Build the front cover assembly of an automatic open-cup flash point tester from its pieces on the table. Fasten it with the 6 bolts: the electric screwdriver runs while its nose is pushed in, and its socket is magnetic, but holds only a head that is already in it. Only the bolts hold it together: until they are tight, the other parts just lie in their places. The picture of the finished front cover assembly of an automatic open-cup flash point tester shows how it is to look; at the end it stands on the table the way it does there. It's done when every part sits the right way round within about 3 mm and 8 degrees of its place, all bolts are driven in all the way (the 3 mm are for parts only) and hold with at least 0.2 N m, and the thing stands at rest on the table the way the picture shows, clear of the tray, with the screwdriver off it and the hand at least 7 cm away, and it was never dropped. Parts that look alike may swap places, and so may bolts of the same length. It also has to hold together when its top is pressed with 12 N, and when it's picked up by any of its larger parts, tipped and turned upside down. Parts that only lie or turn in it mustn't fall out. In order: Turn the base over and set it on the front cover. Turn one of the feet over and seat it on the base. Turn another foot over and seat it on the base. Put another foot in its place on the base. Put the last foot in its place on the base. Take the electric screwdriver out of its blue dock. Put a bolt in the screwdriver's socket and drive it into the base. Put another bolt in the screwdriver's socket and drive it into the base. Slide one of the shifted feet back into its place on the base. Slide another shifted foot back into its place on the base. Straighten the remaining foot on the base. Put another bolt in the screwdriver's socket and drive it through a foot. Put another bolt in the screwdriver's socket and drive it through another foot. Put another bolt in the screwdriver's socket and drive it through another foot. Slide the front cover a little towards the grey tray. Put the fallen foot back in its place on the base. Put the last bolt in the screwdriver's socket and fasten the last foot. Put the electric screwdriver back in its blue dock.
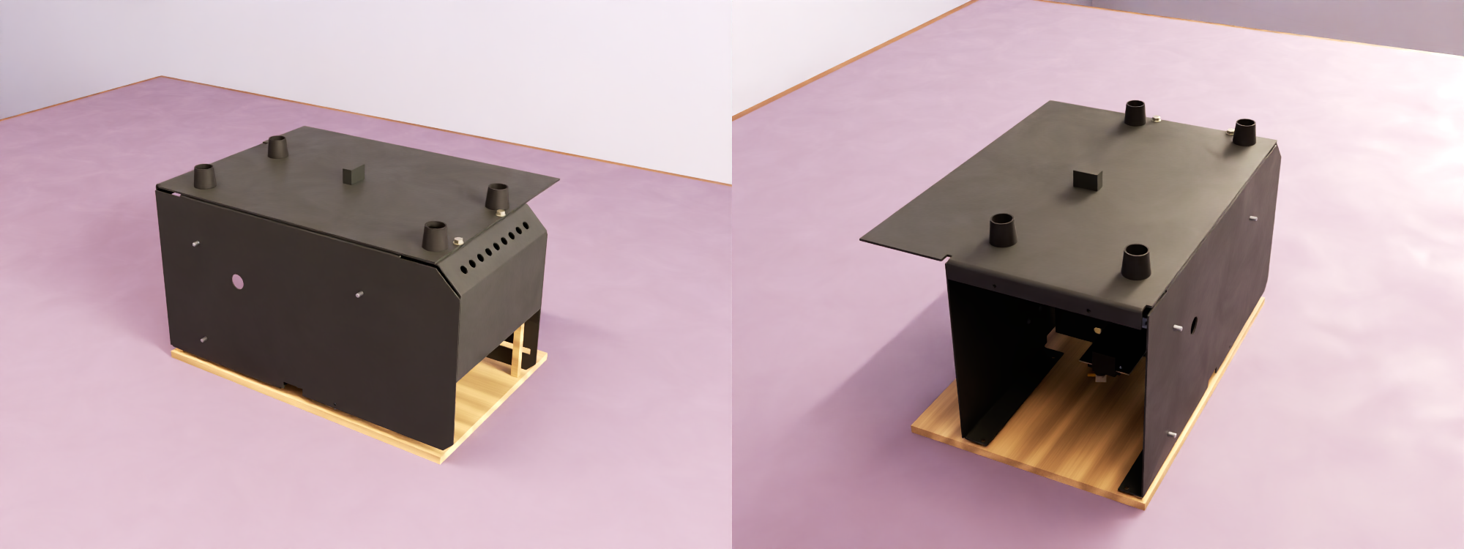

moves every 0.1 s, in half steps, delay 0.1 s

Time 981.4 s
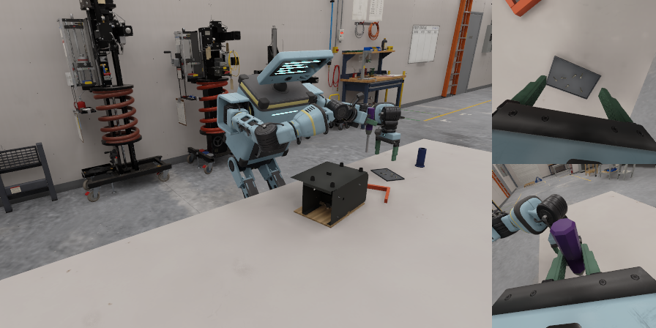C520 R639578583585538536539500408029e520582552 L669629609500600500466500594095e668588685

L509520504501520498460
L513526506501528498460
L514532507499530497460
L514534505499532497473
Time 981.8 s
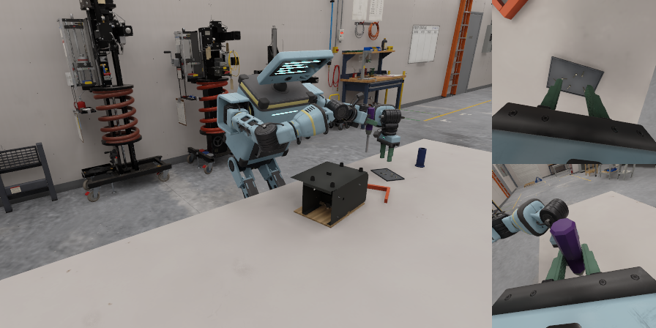C520 R639578583585538536539500408029e520582552 L671633610501600501480499598037e668589686

L514534505501532496500
L514534505501532496500
L511536505499530497500
L507536505499526497500
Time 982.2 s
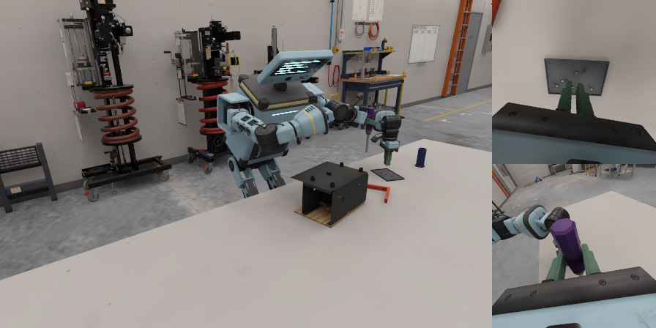C520 R639578583585538536539500408029e520582552 L674639611503600500501500600010e668590688

L506534502499520497500
L503530499498514499500
L500522500
L500514500
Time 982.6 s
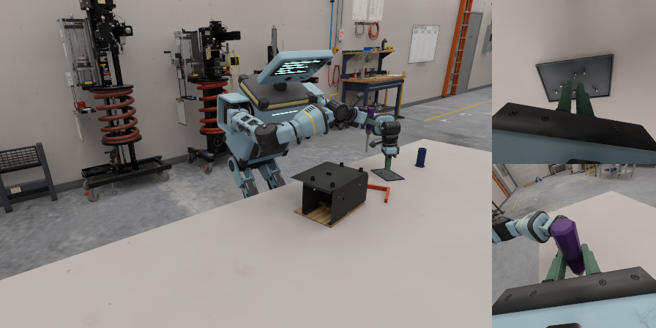C520 R639578583585538536539500408029e520582552 L675647611505600499519500598010e667593689

hold
hold
hold
hold
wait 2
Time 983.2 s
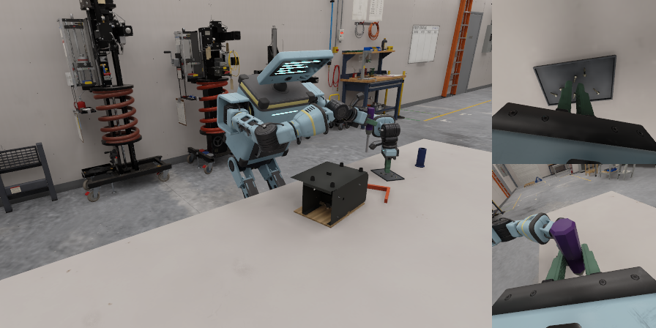C520 R639578583585538536539500408029e520582552 L675650611504600499520500598010e667593689

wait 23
L500504500
L500508500
L498510499
L498508499
L499508502
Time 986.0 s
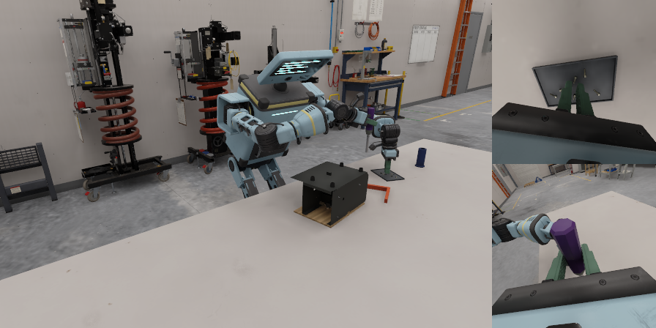C520 R639578583585538536539500408029e520582552 L675651611504600499520500598010e667594689

L500508500
L500506500
L500504500
L500504500
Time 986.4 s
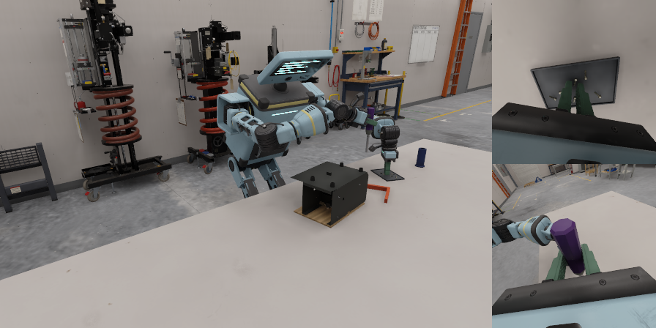C520 R639578583585538536539500408029e520582552 L675653611504600499520500598010e667594689

L500506500
hold
L500502500
L500504500
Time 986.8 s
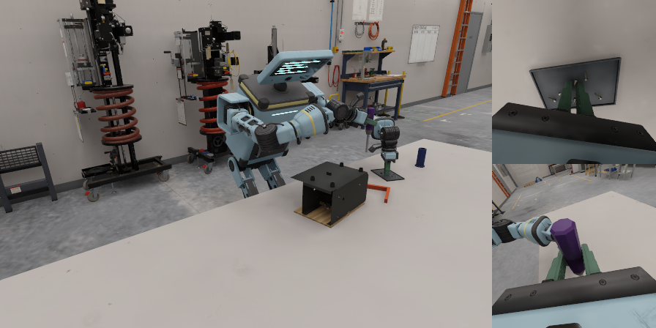C520 R639578583585538536539500408029e520582552 L675654611505600499520500598010e667595689

L500506500
L500500500
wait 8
L500500500500500500497
hold
L500500500501500498497
hold
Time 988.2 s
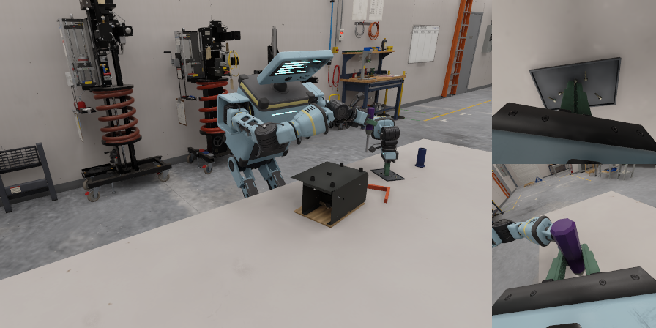C520 R639578583585538536539500408029e520582552 L675654611504600499520500598004e667595689

hold
hold
hold
L498500499499500502505
hold
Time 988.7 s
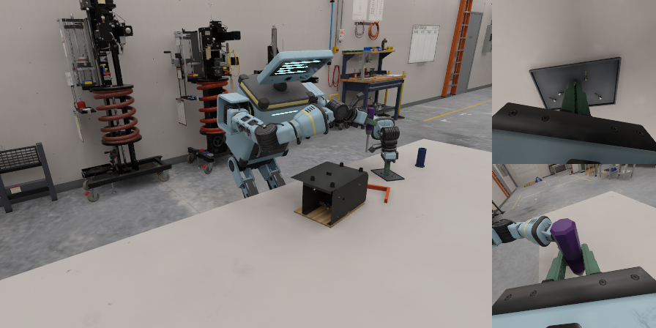C520 R639578583585538536539500408029e520582552 L675654611505600499520500598002e667595689

L500500500500500500500
hold
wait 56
R498496499 L500498500
R494490491500504500500 L498490499501500503500
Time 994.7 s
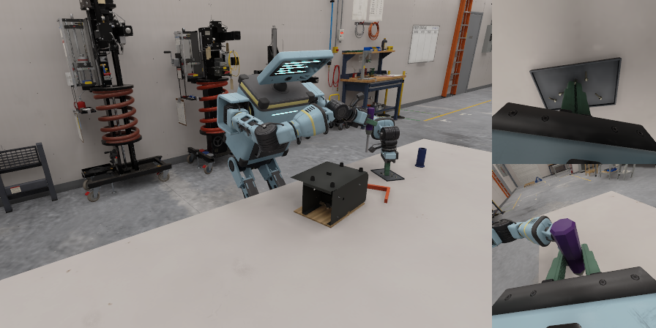C520 R639578583585538536539500408029e520582552 L675654611505600499520500598002e667595689

R488480482500508500500 L492478494502498508500
R477464470500514500500 L479464485503494517500
R469450457500520500500 L467458477506490523500
R461442444500526500500 L460456467506488531500
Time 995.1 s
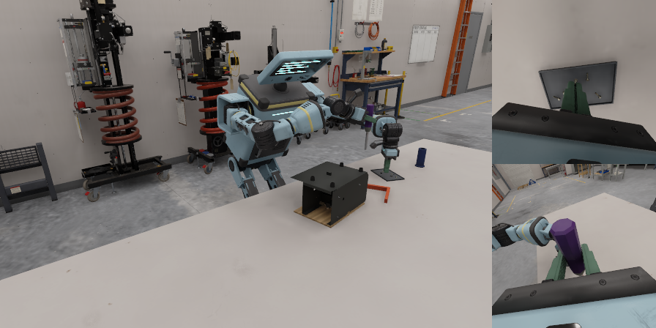C520 R636573578588538529531500405029e517579550 L672648609496600500517500598002e667594686

R458440442500528500500 L454456461503488534500
R456438440500528500500 L454456458503488534500
R458442442500526500500 L455458456503488534500
R460454445498524499500 L455460456502488536500
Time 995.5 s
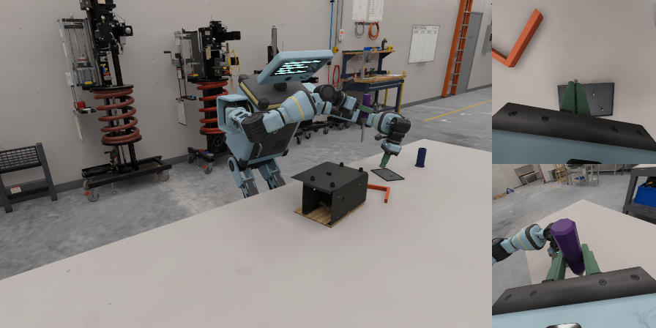C520 R626560565592538510511500401029e507570546 L662638600471596502508500600002e665593676

R466472454498520499500 L454458454501486537500
R476494471500514500500 L453458455501486537500
R486508485500508500500 L453458455500488534500
R492512494 L451454454498488535500
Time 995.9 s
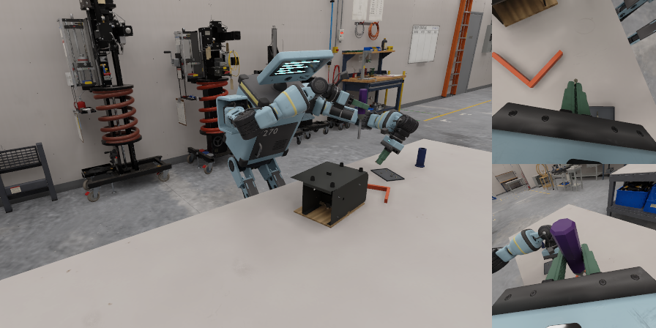C520 R620555557593538498498500400029e500566545 L652629590446584499498500600002e662593666

R498508499 L451454454498488535500
R500504500 L452454457498486535500
L452454457495486535500
L455456456495486535500
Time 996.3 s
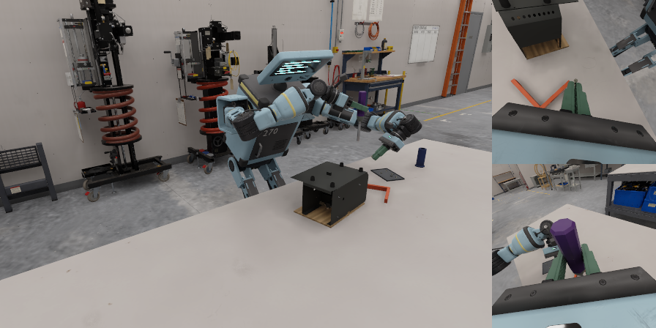C520 R619557556593538497497500400029e499568544 L642619581426567492489500599002e659594658

L456456455495488535500
L454456454493486534500
L454456454491486535500
L453456455491488535500
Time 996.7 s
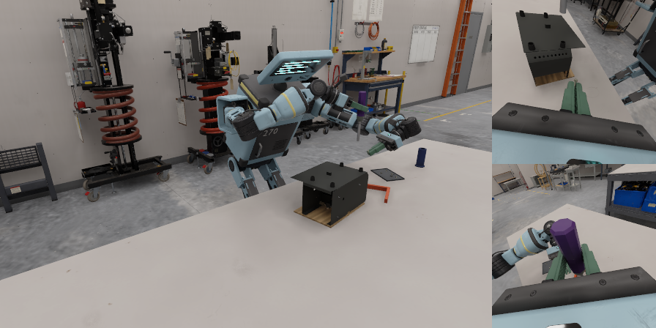C520 R619557556593538497497500400029e499568544 L632609571413545481479500598002e655597653

L453460455492488533500
L452466457491488530500
L451470461491488528500
L454480471494492520500
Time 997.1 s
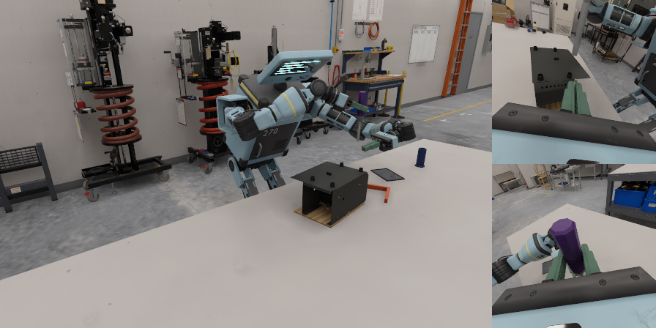C520 R619557557593538497497500400029e499568544 L621601561407522471470500595002e650602650

L462488481496496512500
L474494489
L485498494
hold
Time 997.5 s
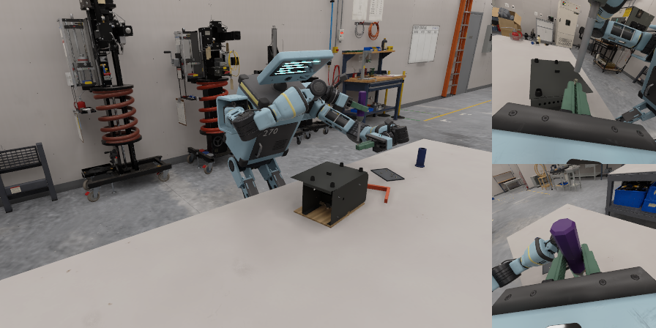C520 R619557557593538497497500400029e499568544 L615598557406514468468500595002e647606648

hold
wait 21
R500500500
R502504501
R502506501
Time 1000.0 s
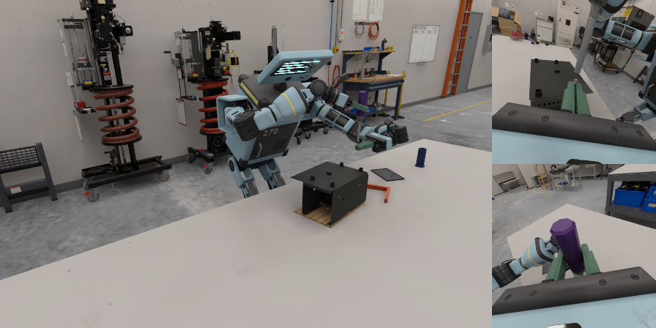C520 R619557557593538497497500400029e499568544 L614598557406514468468500595002e647606648

R501508503
R499508502
R500508500
R500506500
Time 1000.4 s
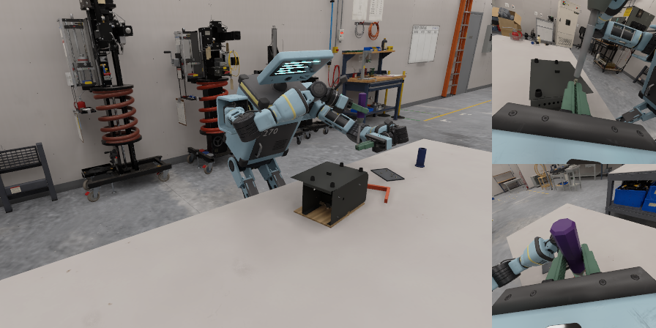C520 R620559557593538497497500400029e499569544 L614598557406514468468500595002e647606648

R500504500
R498504499
R498504499
R500504500
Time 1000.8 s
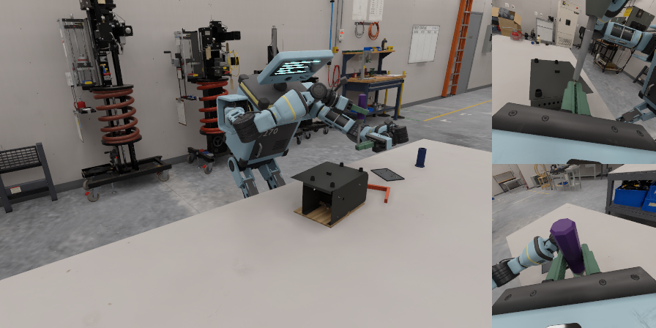C520 R620560557593538497497500400029e499570544 L614598557406514468468500595002e647606648

R500502500
R500498500
hold
hold
hold
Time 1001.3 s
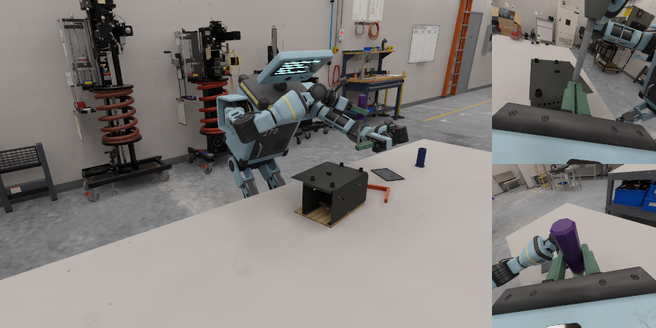C520 R620561557593538497497500400029e499570544 L614598557406514468468500595002e647606648

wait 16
R499500502
R501502503
R501504503
R499504502
R496504502
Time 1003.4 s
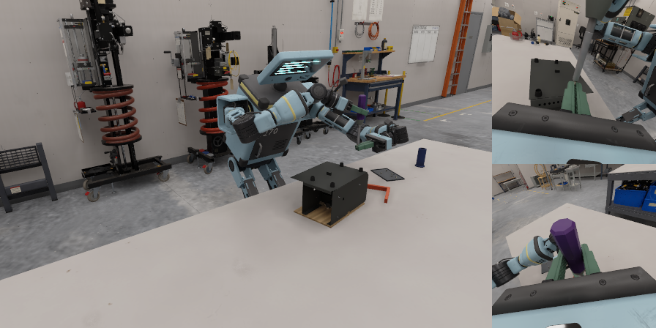C520 R620561557593538497497499400029e499570544 L614598557406514468468500595002e647606648

hold
R497502501
hold
R501500498
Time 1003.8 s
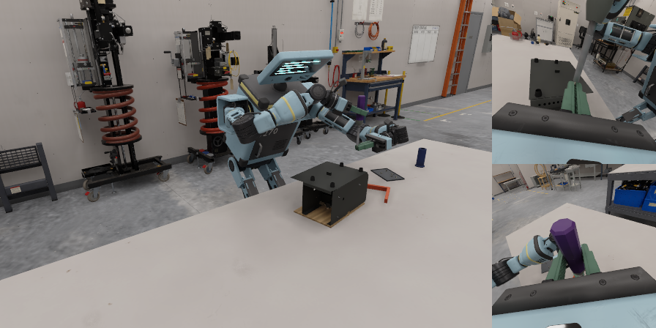C520 R619561557593537497497499400029e498570544 L614598557406514468468500595002e647606648

hold
R501500498
R502498501
R503498502
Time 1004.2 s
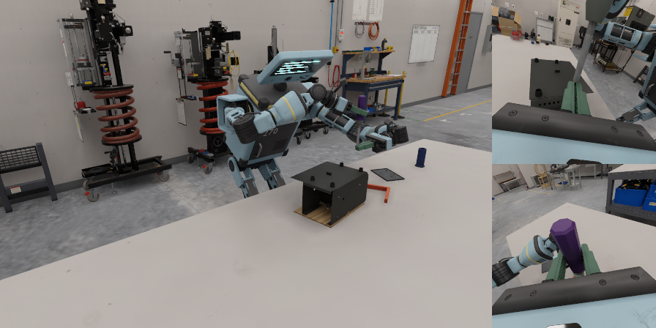C520 R619561557593538497497500400029e499570544 L614598557406514468467500595002e647606648

R502500504
R499500504501500498500
hold
R497500501
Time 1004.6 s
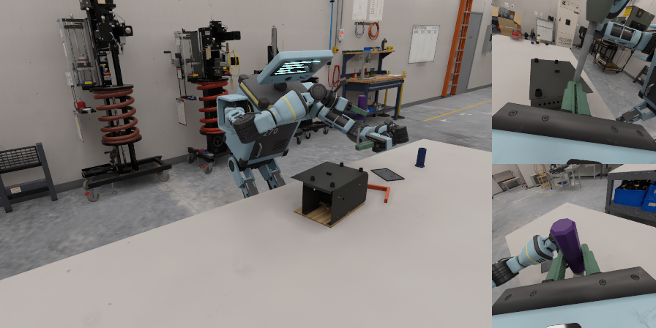C520 R619561557592538497497499400029e499570544 L614598557406514468468500595002e647606648

R497498501
R498500499
hold
R501500498
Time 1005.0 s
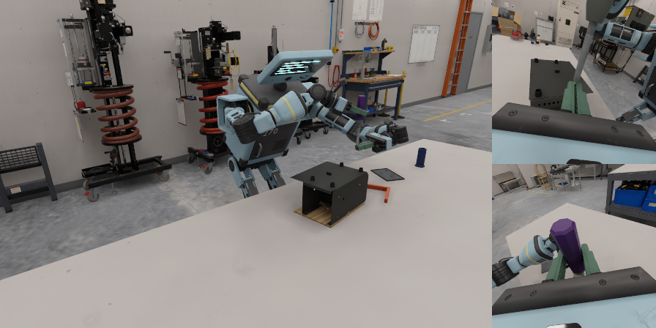C520 R619561557593537497497500400029e499570544 L614598557406514468468500595002e647606648

hold
R502498501
hold
hold
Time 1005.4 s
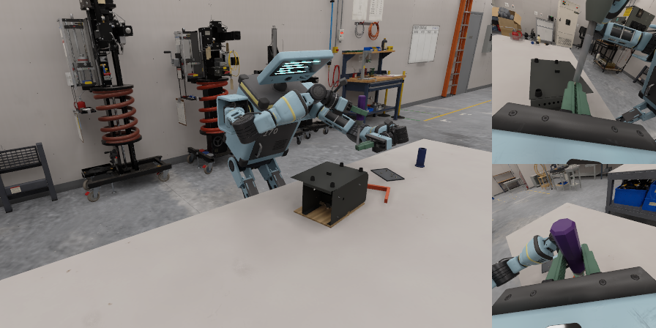C520 R619561557592538497497500400029e499570544 L614598557406514468468500595002e647606648

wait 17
R500502500
R500506500
R500508500
R500510500
R502510501
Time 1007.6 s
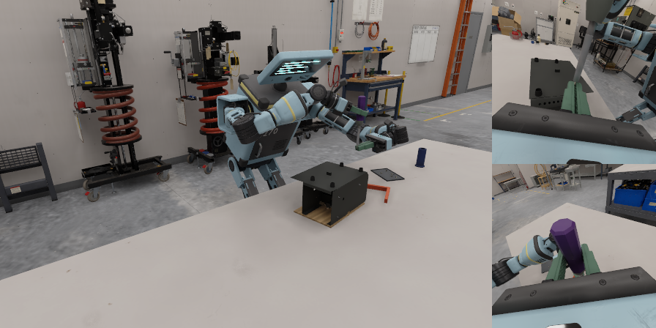C520 R619562557593538497497500400029e499571544 L614599557406514468467500595002e647606648

R502512501
hold
R502510501
hold
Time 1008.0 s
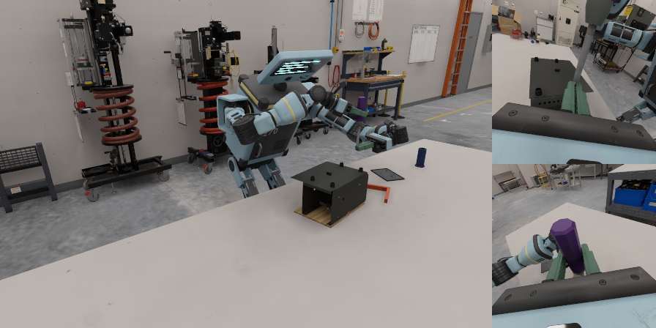C520 R619563557593538497497500400029e499571544 L614599557406515468468500595002e647606648

hold
hold
hold
R500502500
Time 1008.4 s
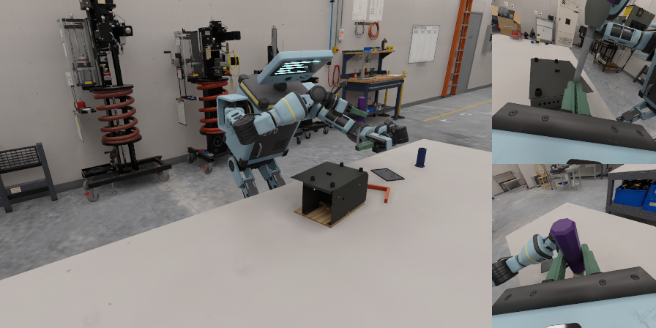C520 R619563557593537497497500400029e499571544 L614599557406514468468500595002e647606648

R500496500
R500496500
hold
R500500500
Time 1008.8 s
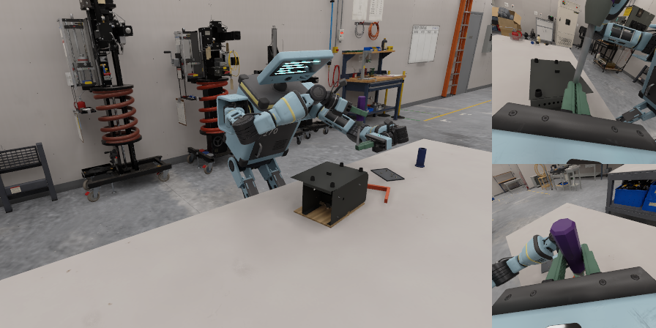C520 R619562557593537497497500400029e499571544 L614598557406514468468500595001e647606648

hold
hold
hold
R500500500
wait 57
L500500500500500500515
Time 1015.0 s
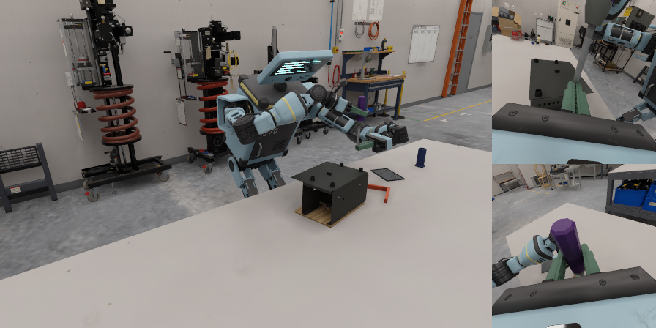C520 R619562557593538497497500400029e499571544 L614598557406514468468500595001e647606648

L500500500500500500513
hold
hold
hold
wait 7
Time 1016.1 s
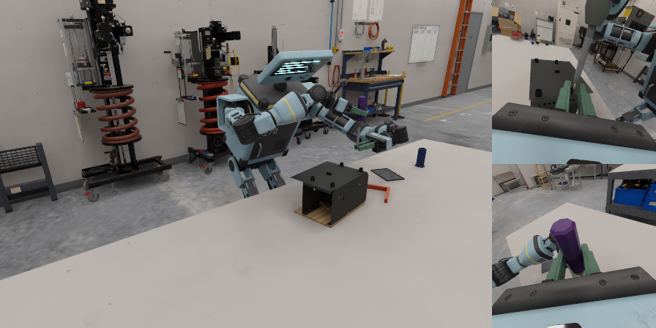C520 R619562557593538497497500400029e499571544 L614598557406514468468500595014e647606648

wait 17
R498500499
R493500495
R487502486
R485508473
R487518459
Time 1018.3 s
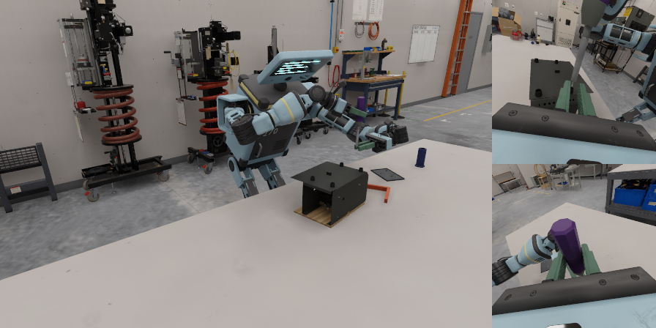C520 R618563556593538497497500400029e497572544 L614598557406514468468500595014e647606648

R494528452
R500534451
R504538456
R503540463
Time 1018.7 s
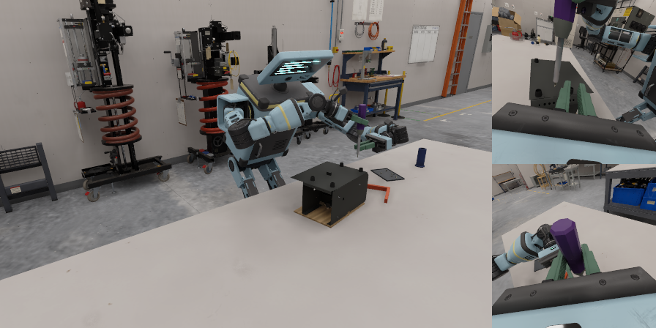C520 R617568546593538497497500400029e494575543 L614598557406514468468500595014e647606648

R500536476
R499530487
R499520497e496504499
R500512500
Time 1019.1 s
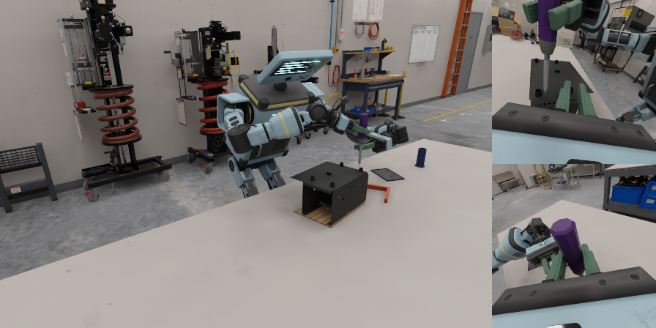C520 R617577540593538497497500400029e493580543 L614598557406514468468500595014e647606648

hold
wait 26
R500500500
R499504497
R499506497
